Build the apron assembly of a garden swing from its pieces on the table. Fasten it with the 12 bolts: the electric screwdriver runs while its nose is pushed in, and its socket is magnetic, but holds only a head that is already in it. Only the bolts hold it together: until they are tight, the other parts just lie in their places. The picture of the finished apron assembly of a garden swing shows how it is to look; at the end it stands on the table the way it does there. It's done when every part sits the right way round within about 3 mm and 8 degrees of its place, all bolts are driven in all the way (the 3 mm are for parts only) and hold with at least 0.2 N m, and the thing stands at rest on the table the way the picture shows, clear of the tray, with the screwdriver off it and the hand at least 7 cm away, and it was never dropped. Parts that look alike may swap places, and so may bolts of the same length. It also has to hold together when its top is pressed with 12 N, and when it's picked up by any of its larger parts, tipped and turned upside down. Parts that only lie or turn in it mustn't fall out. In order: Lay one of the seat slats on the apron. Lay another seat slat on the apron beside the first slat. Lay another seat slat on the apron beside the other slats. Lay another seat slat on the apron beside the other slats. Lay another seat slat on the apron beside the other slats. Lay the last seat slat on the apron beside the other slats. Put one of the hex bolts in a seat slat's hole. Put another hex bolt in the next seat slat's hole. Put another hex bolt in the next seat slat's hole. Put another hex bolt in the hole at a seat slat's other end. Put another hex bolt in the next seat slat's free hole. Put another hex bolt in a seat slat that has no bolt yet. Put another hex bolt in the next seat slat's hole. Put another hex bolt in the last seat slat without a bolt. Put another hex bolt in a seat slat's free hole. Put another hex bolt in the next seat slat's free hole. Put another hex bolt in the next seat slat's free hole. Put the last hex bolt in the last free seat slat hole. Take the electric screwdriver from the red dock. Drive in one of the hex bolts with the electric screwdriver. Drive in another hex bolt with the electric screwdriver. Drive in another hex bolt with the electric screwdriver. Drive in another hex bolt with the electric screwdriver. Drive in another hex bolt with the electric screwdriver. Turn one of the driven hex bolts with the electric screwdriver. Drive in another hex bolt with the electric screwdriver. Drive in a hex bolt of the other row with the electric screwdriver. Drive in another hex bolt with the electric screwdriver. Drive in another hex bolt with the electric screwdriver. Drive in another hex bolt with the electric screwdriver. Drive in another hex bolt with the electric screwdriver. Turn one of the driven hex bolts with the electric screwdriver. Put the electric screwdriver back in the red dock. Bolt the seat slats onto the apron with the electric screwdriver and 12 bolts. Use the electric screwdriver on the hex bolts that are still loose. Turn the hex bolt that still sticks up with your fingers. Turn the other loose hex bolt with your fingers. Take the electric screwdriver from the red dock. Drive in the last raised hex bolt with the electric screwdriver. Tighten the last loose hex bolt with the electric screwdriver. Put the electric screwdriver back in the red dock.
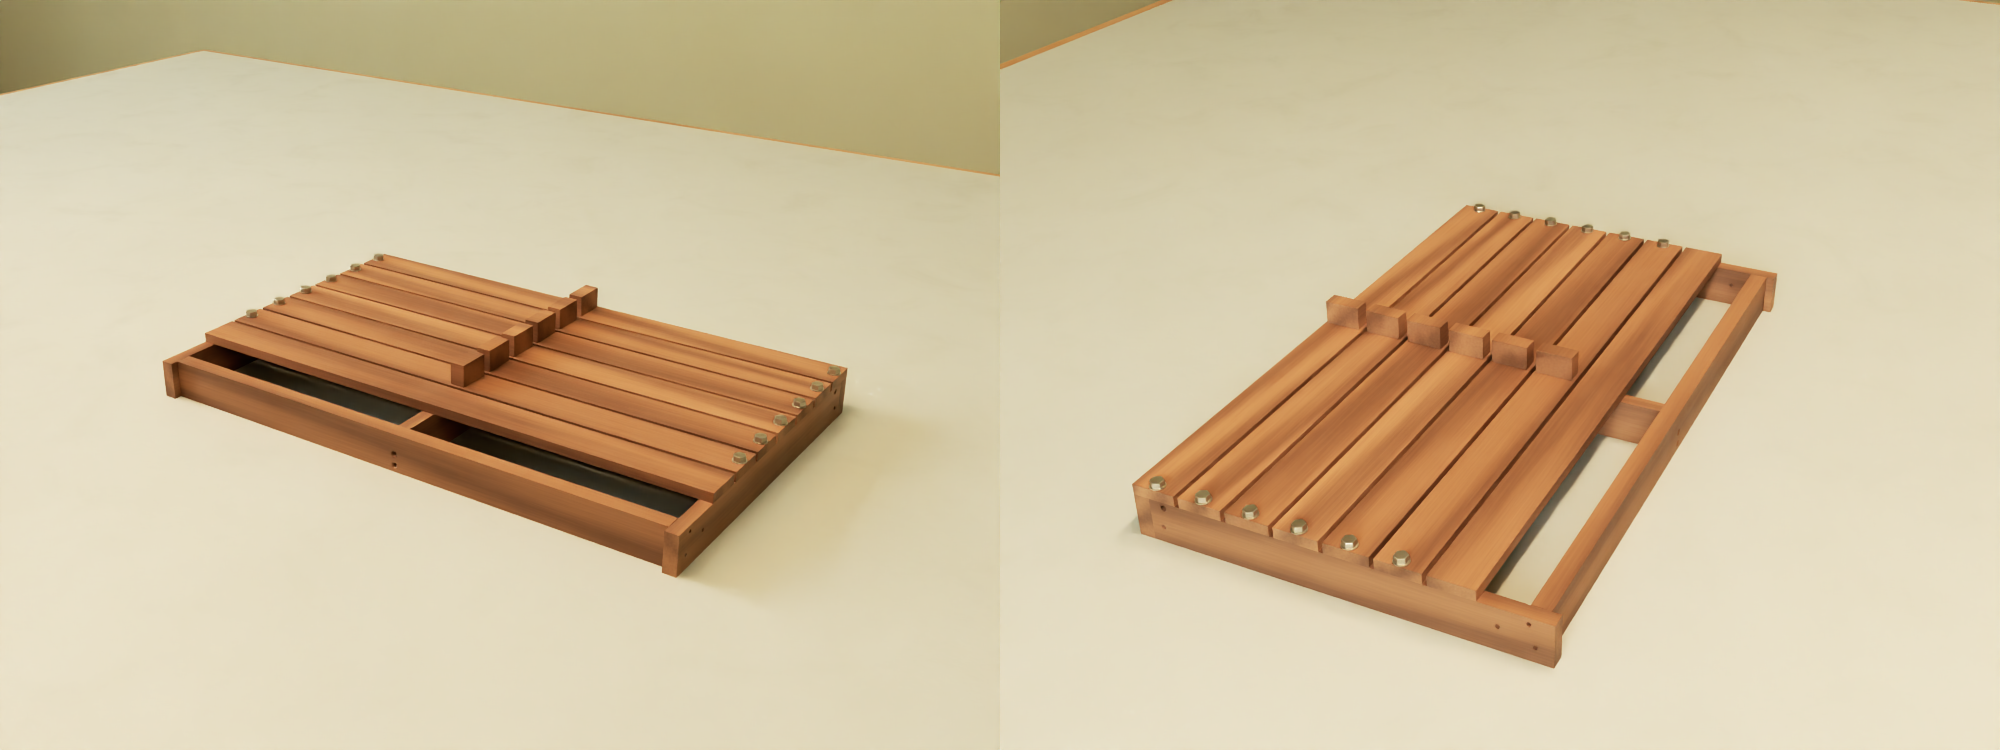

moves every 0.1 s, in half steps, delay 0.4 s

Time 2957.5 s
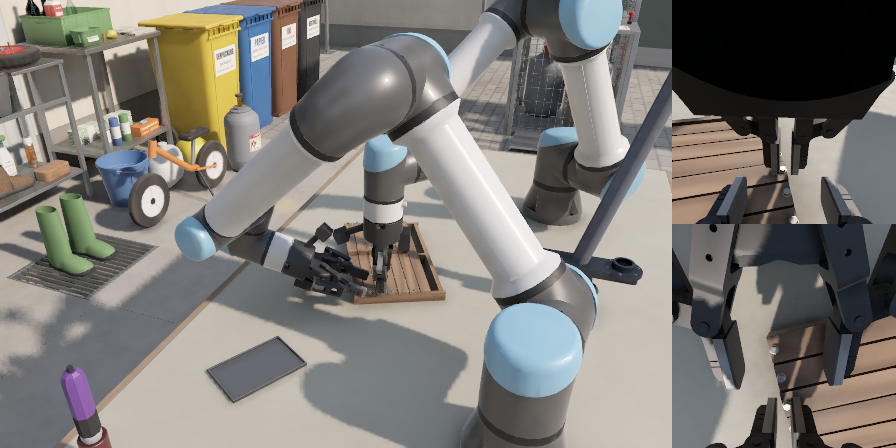C528 R521662488500600501516499599010 L512661490593534488488500401054

hold
hold
hold
hold
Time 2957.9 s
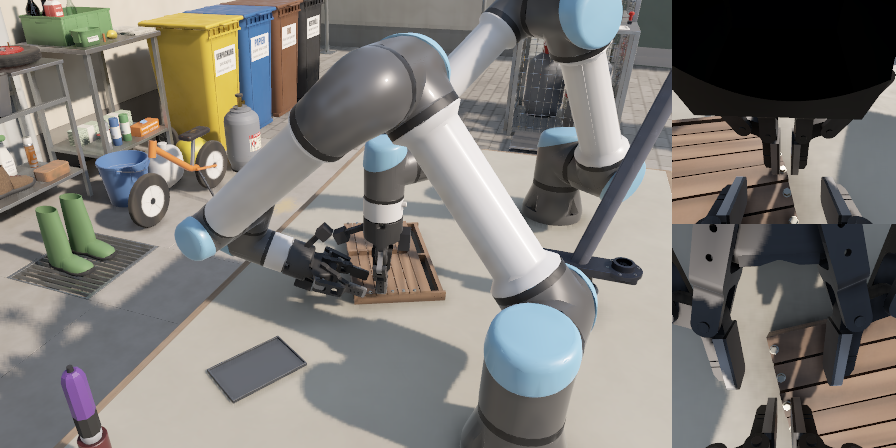C528 R521662488500600501516499599010 L512661490593534488488500401054

hold
hold
hold
hold
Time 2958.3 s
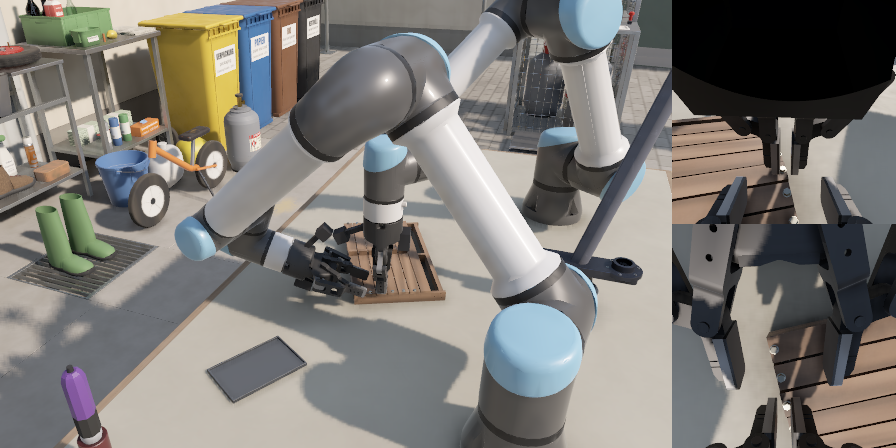C528 R521662488500600501516499599010 L512661490593534488488500401054

hold
hold
hold
hold
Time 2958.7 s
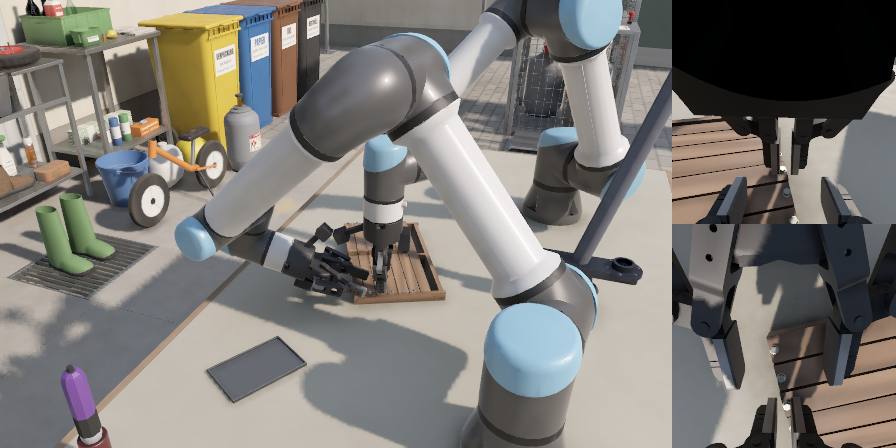C528 R521662488500600501516499599010 L512661490593534488488500401054

hold
hold
hold
hold
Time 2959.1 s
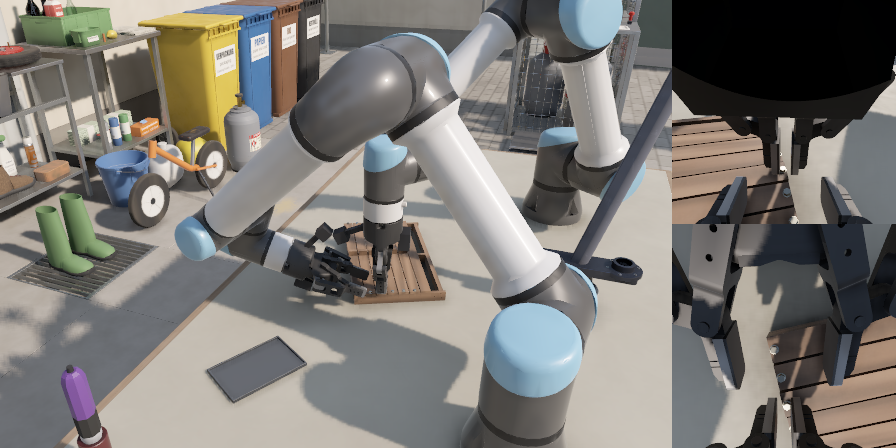C528 R521662488500600501516499599010 L512661490593534488488500401054

hold
hold
hold
hold
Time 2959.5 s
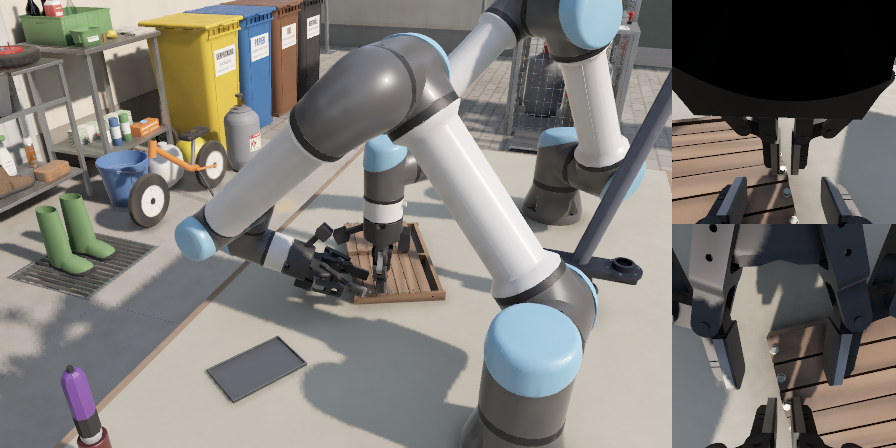C528 R521662488500600501516499599010 L512661490593534488488500401054

hold
hold
hold
hold
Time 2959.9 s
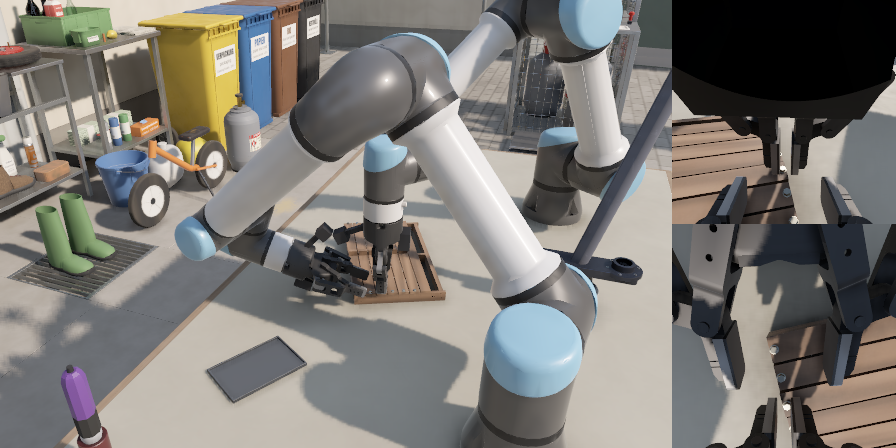C528 R521662488500600501516499599010 L512661490593534488488500401054

hold
hold
hold
hold
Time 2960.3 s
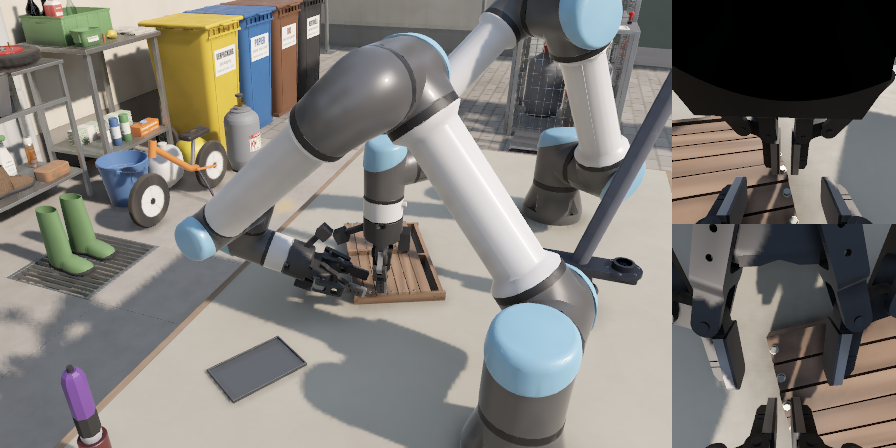C528 R521662488500600501516499599010 L512661490593534488488500401054

hold
hold
hold
hold
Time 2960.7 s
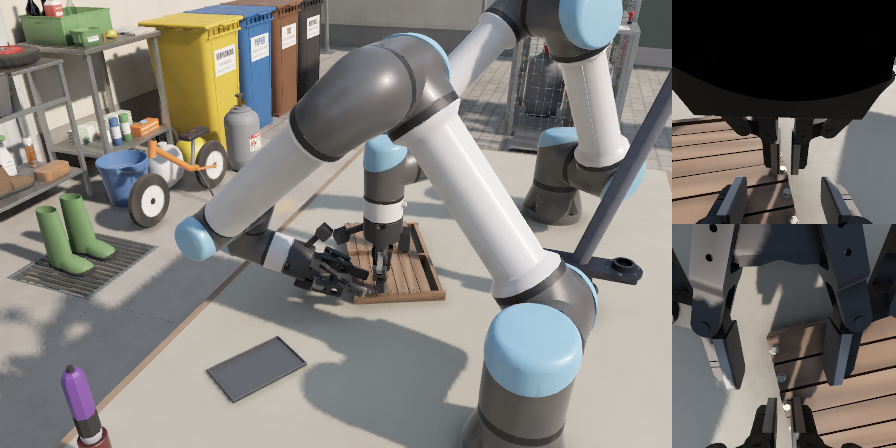C528 R521662488500600501516499599010 L512661490593534488488500401054

hold
hold
hold
hold
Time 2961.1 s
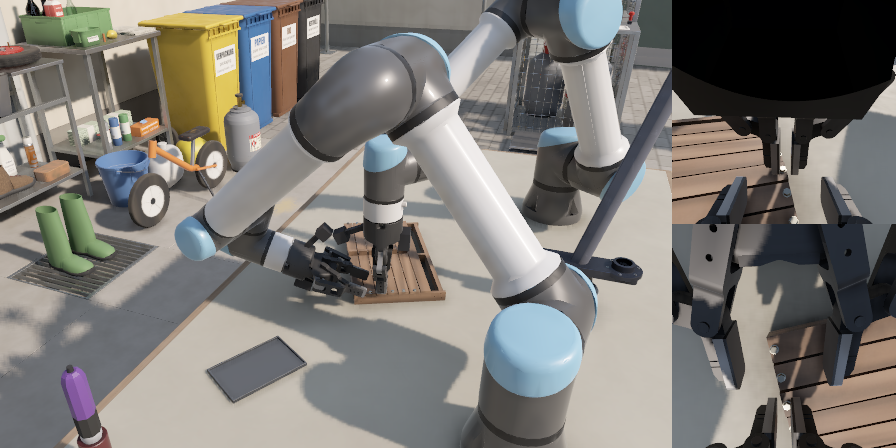C528 R521662488500600501516499599010 L512661490593534488488500401054

hold
hold
hold
hold
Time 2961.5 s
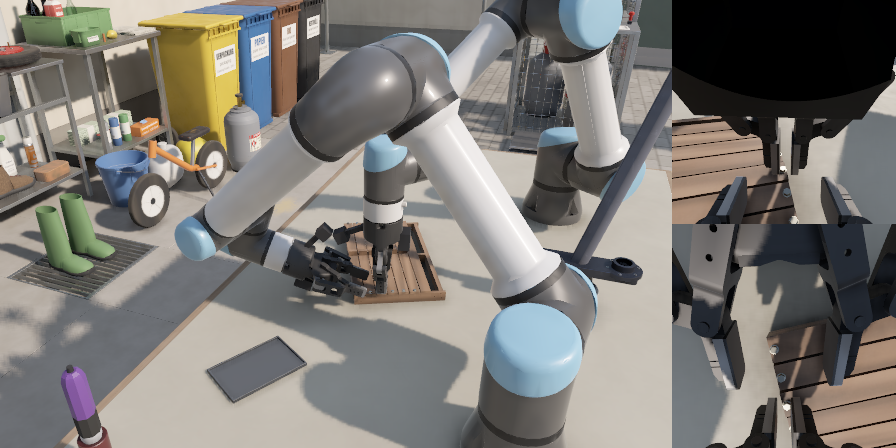C528 R521662488500600501516499599010 L512661490593534488488500401054

hold
hold
hold
hold
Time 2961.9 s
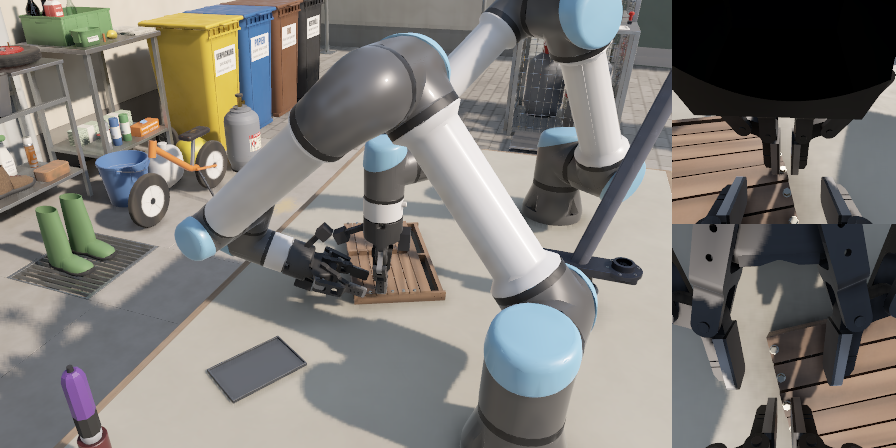C528 R521662488500600501516499599010 L512661490593534488488500401054

hold
hold
hold
hold
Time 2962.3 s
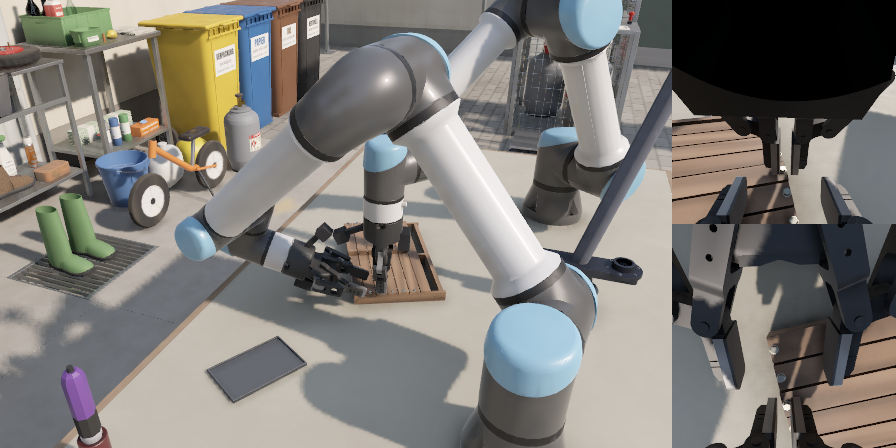C528 R521662488500600501516499599010 L512661490593534488488500401054

hold
hold
hold
hold
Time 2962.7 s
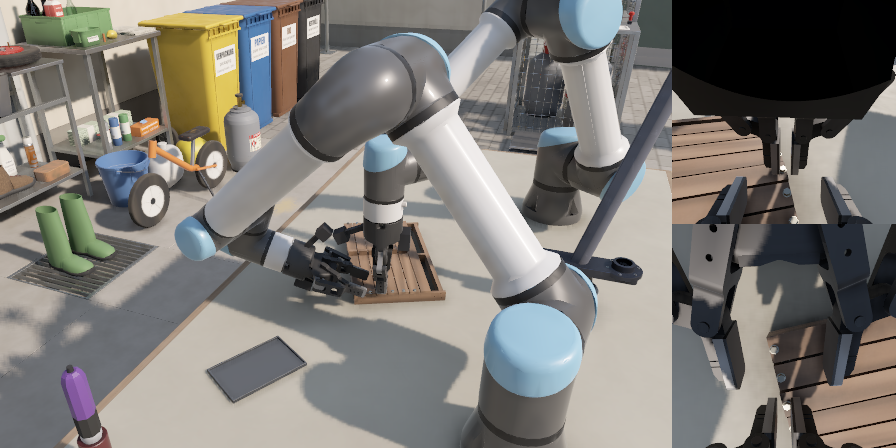C528 R521662488500600501516499599010 L512661490593534488488500401054

hold
hold
hold
hold
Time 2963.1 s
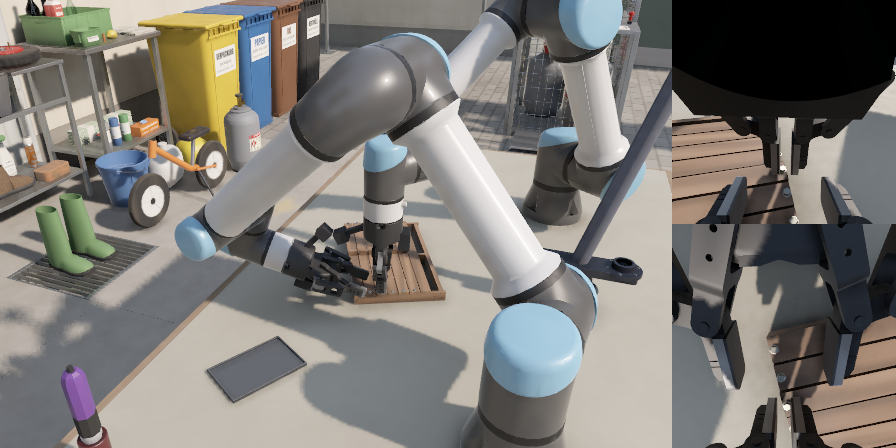C528 R521662488500600501516499599010 L512661490593534488488500401054

hold
hold
hold
hold
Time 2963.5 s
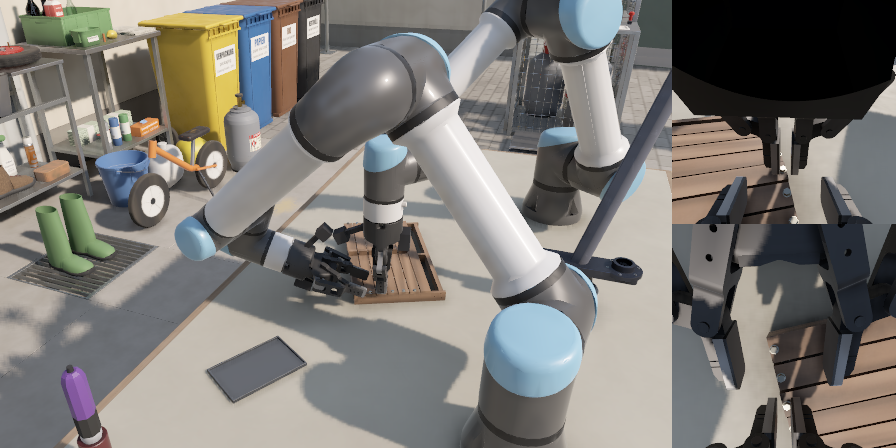C528 R521662488500600501516499599010 L512661490593534488488500401054

hold
hold
hold
hold
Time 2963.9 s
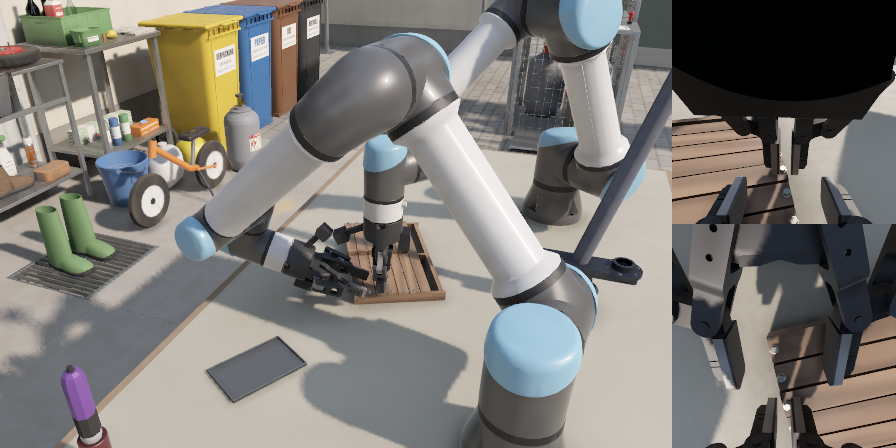C528 R521662488500600501516499599010 L512661490593534488488500401054

hold
hold
hold
hold
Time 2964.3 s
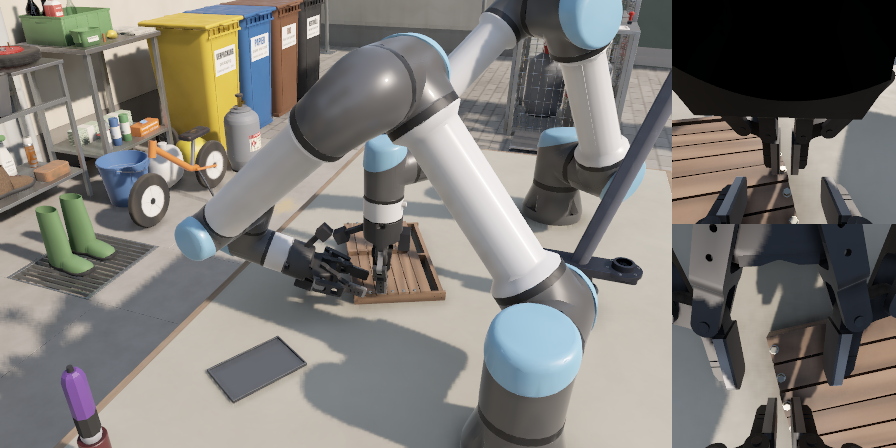C528 R521662488500600501516499599010 L512661490593534488488500401054

hold
hold
hold
hold
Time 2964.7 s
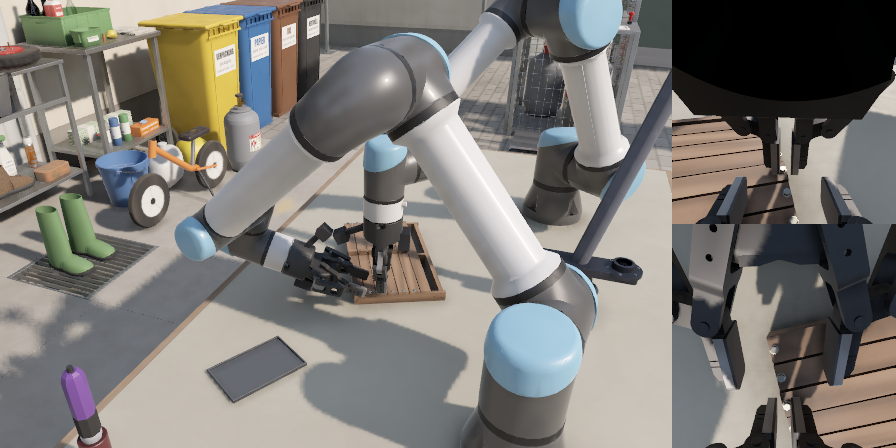C528 R521662488500600501516499599010 L512661490593534488488500401054

hold
hold
hold
hold
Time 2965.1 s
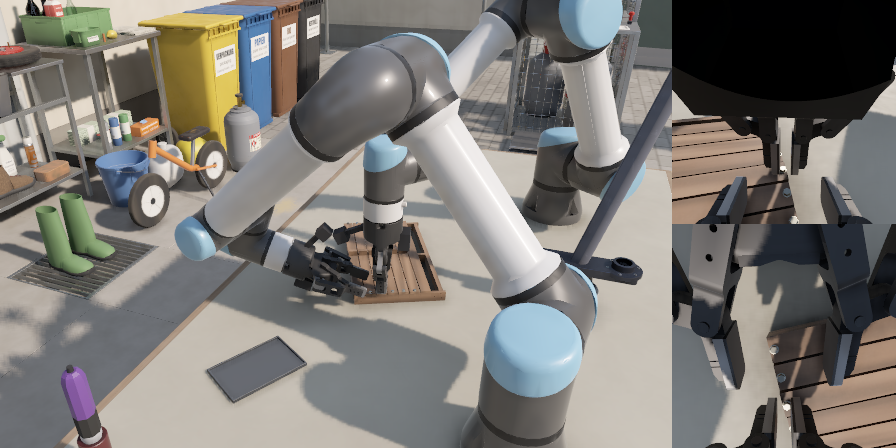C528 R521662488500600501516499599010 L512661490593534488488500401054

hold
hold
hold
hold
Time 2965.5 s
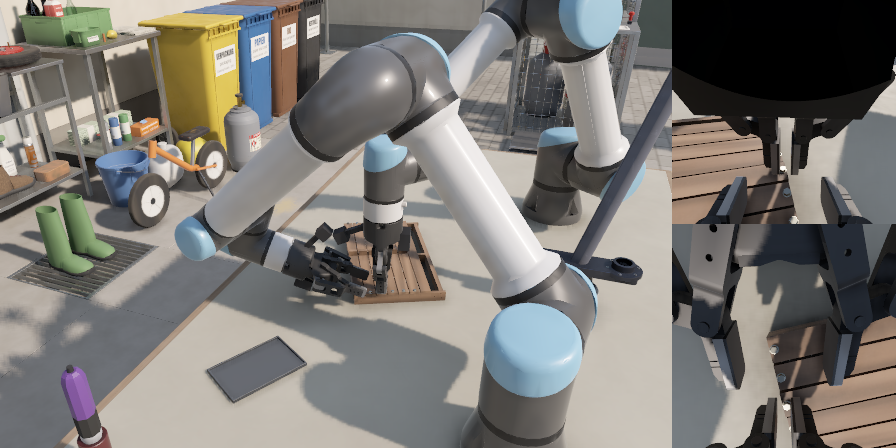C528 R521662488500600501516499599010 L512661490593534488488500401054

hold
hold
hold
hold
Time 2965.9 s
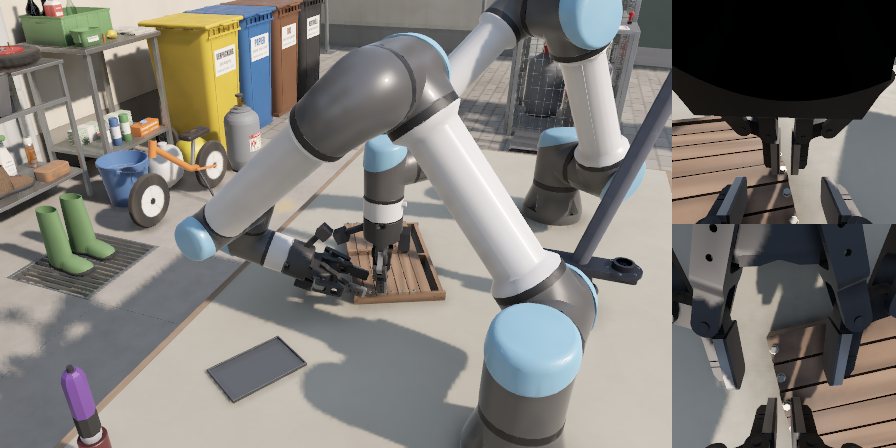C528 R521662488500600501516499599010 L512661490593534488488500401054

hold
hold
hold
hold
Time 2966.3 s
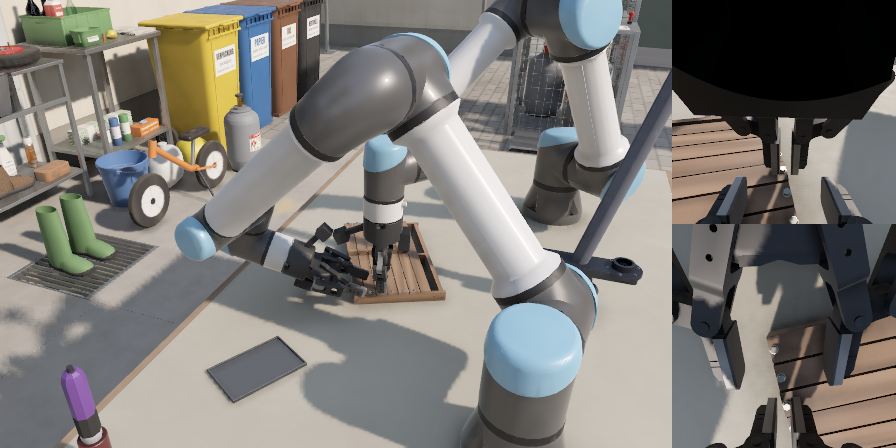C528 R521662488500600501516499599010 L512661490593534488488500401054

hold
hold
hold
hold
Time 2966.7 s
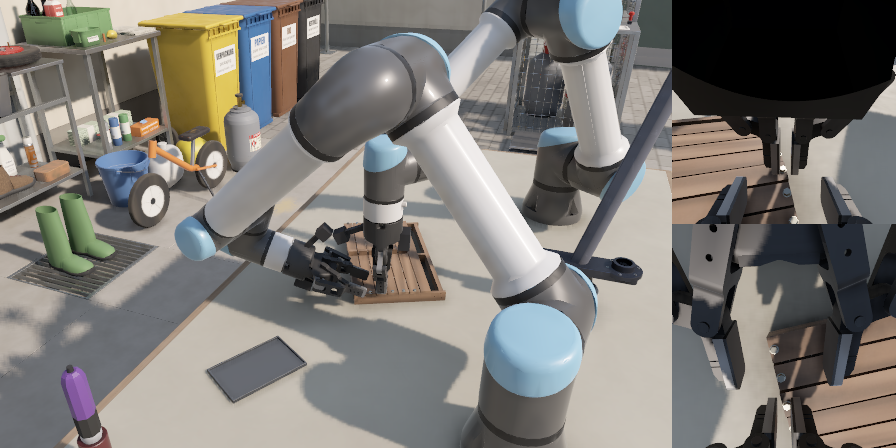C528 R521662488500600501516499599010 L512661490593534488488500401054

hold
hold
hold
hold
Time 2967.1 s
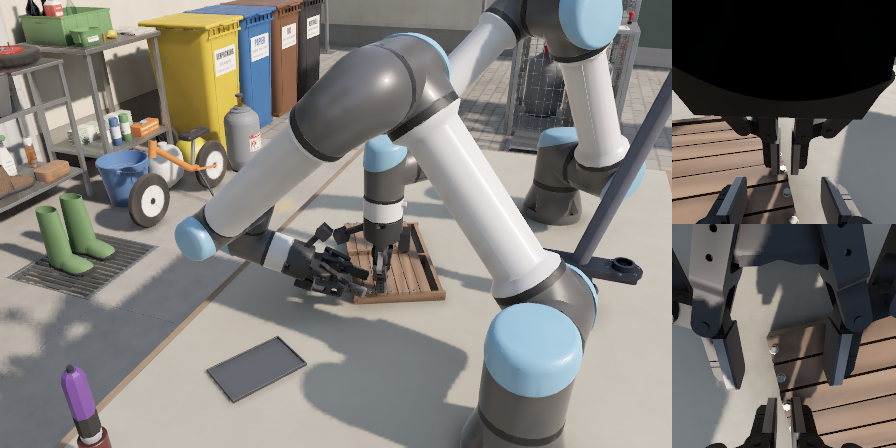C528 R521662488500600501516499599010 L512661490593534488488500401054

hold
hold
hold
hold
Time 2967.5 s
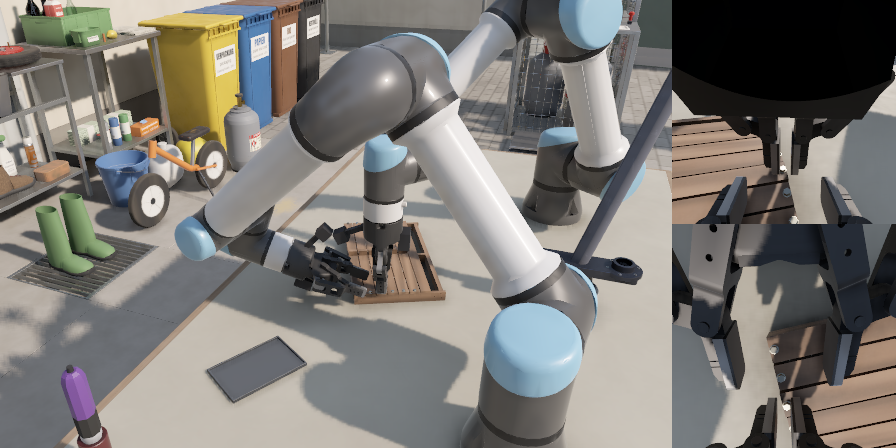C528 R521662488500600501516499599010 L512661490593534488488500401054

hold
hold
hold
hold
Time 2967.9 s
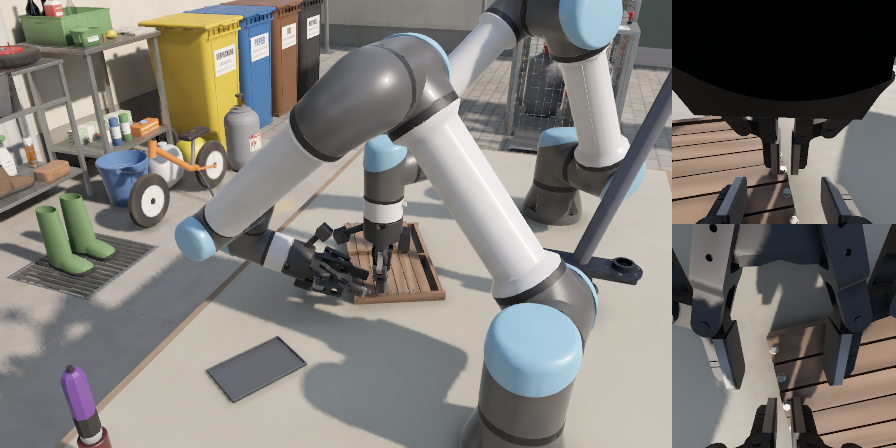C528 R521662488500600501516499599010 L512661490593534488488500401054

hold
hold
hold
hold
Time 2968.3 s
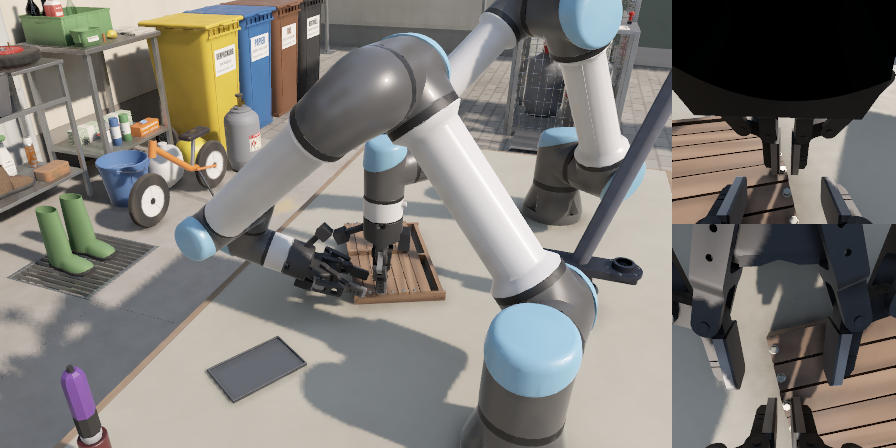C528 R521662488500600501516499599010 L512661490593534488488500401054

hold
hold
hold
hold
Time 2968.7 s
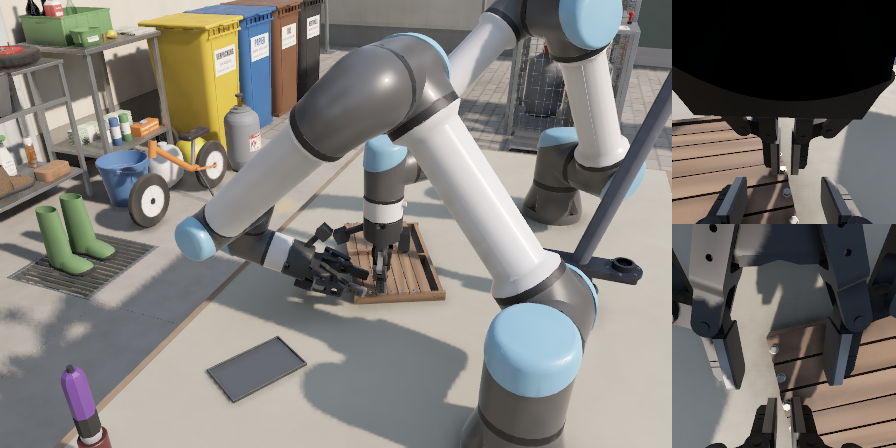C528 R521662488500600501516499599010 L512661490593534488488500401054

hold
hold
hold
hold
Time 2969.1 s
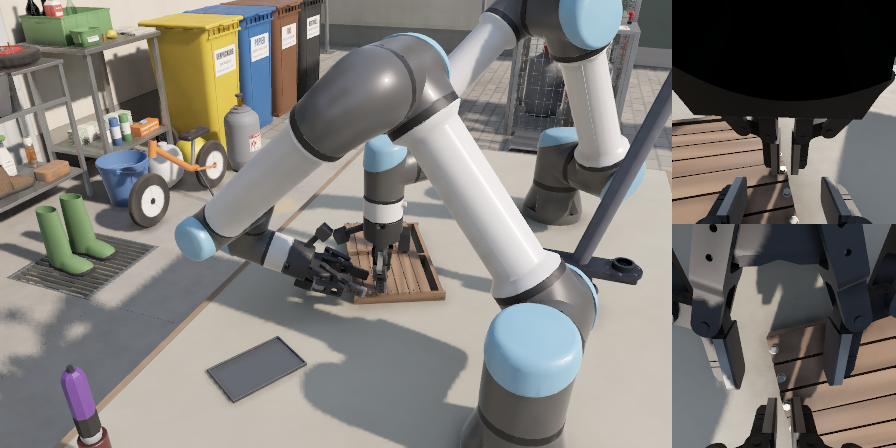C528 R521662488500600501516499599010 L512661490593534488488500401054

hold
hold
hold
hold
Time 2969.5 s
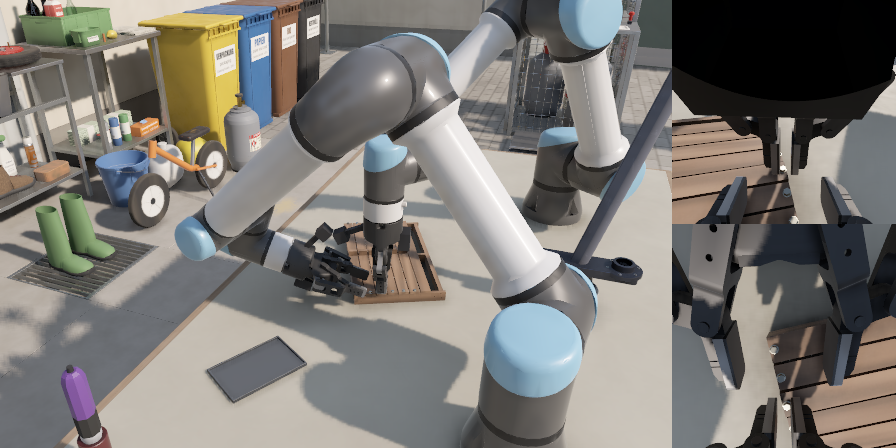C528 R521662488500600501516499599010 L512661490593534488488500401054

hold
hold
hold
hold
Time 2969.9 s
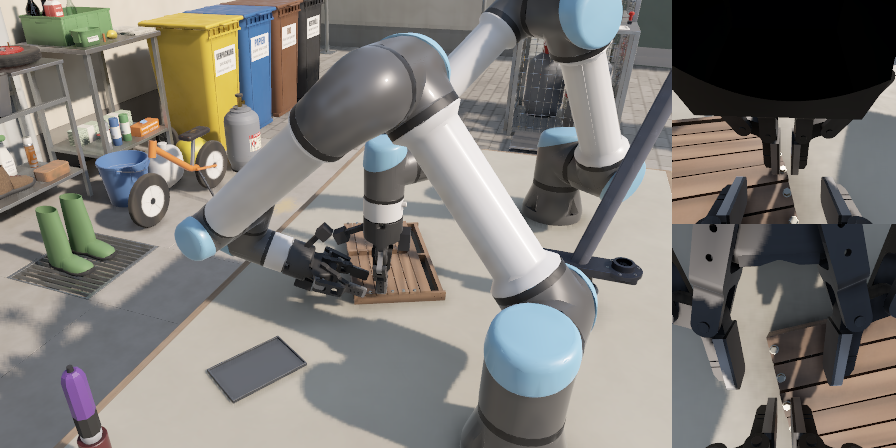C528 R521662488500600501516499599010 L512661490593534488488500401054

hold
hold
hold
hold
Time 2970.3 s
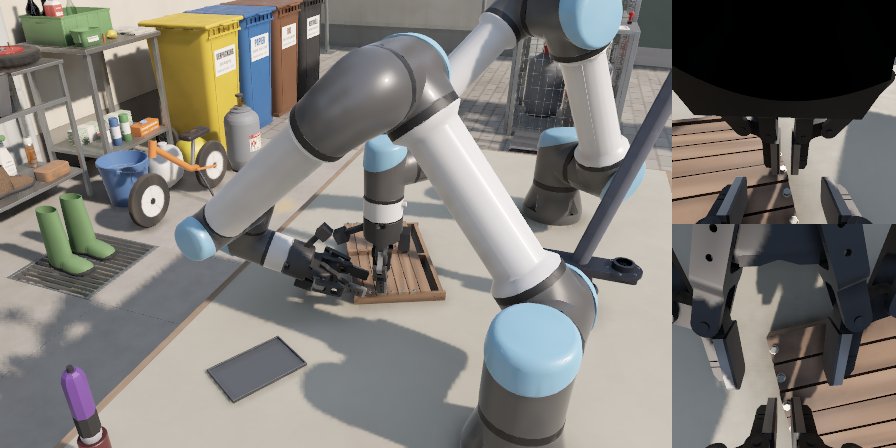C528 R521662488500600501516499599010 L512661490593534488488500401054

hold
hold
hold
hold
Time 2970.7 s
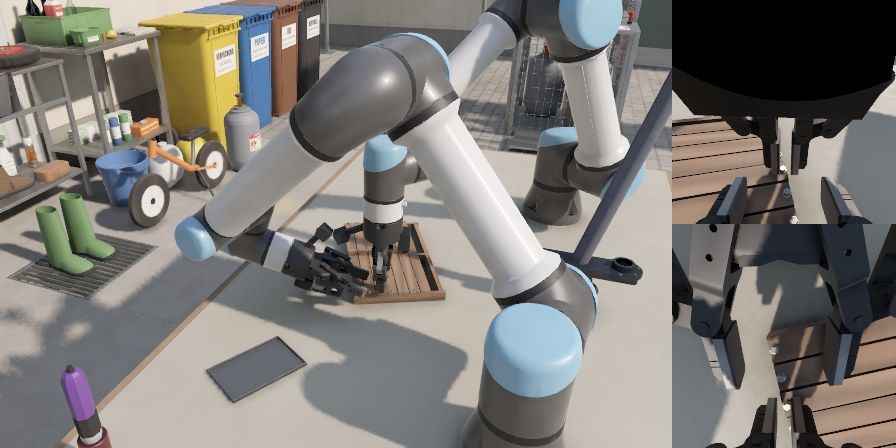C528 R521662488500600501516499599010 L512661490593534488488500401054

hold
hold
hold
hold
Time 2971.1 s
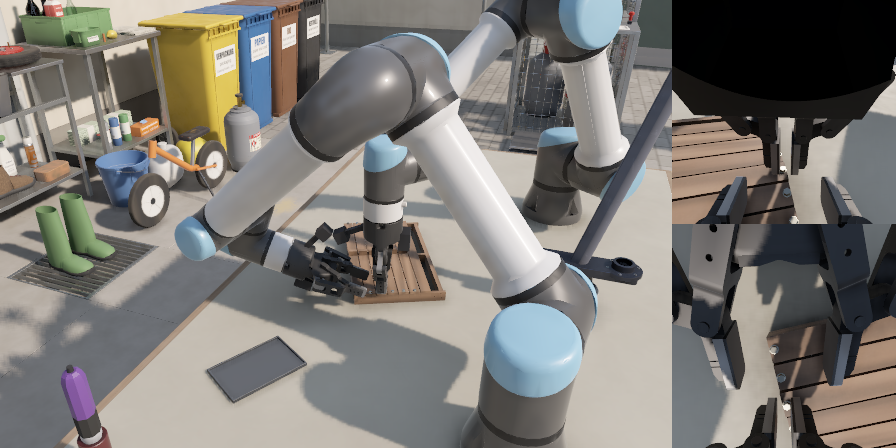C528 R521662488500600501516499599010 L512661490593534488488500401054

hold
hold
hold
hold
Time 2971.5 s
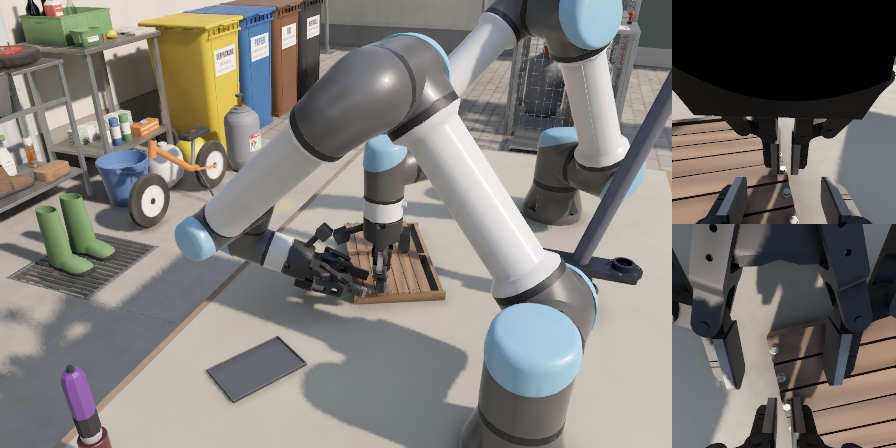C528 R521662488500600501516499599010 L512661490593534488488500401054

hold
hold
hold
hold
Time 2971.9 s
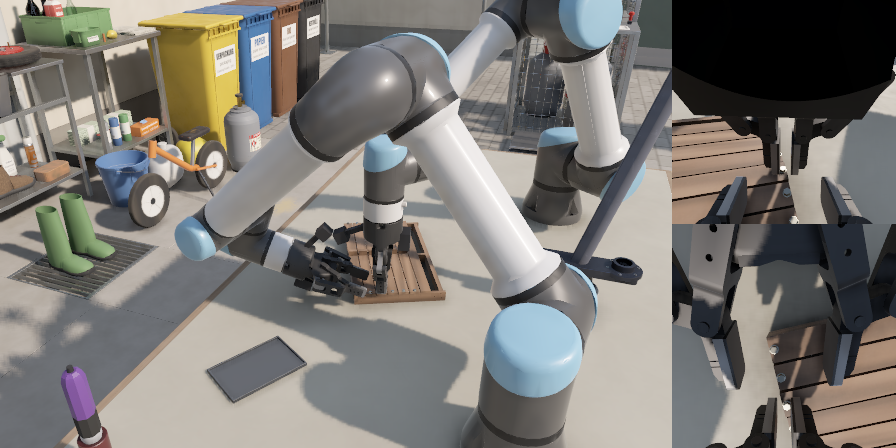C528 R521662488500600501516499599010 L512661490593534488488500401054

hold
hold
hold
hold
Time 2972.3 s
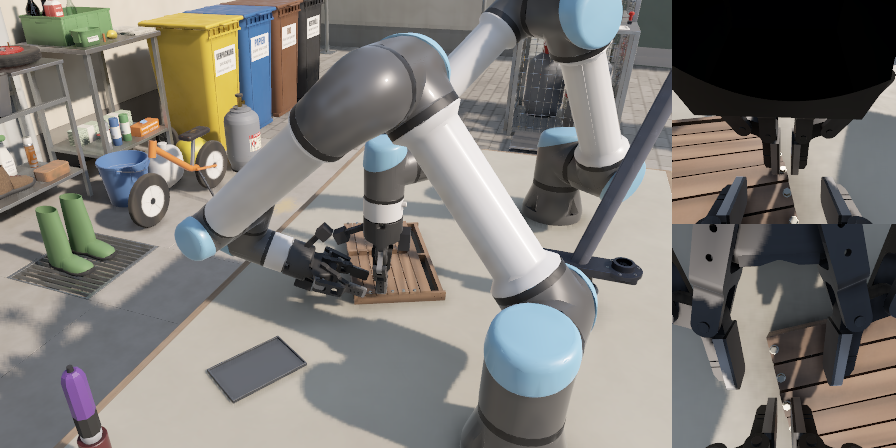C528 R521662488500600501516499599010 L512661490593534488488500401054

hold
hold
hold
hold
